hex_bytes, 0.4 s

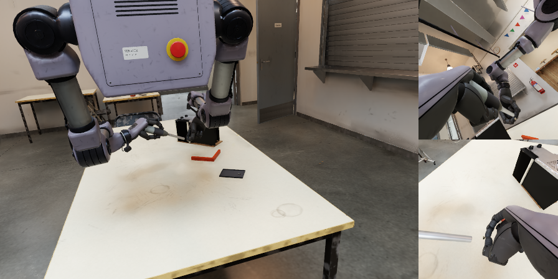R -131 444 1256, -31 81 -50, -30 42 86, 0, tips 16 40 107, 21 52 109, 5 44 66, -12 42 58, -28 39 53. L -254 348 1167, 73 44 53, -39 90 -21, 25, tips 15 -21 124, 22 -62 125, 5 -60 125, -12 -43 56, -28 -40 51. Base. Camera 591, -2 33 94, 100 7 0

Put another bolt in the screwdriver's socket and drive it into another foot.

8217F97FF6228D77CEFFF800800800800800800800800800800800800800800800800800800800800800E44800800800800800800800800800800800800800800800800800800
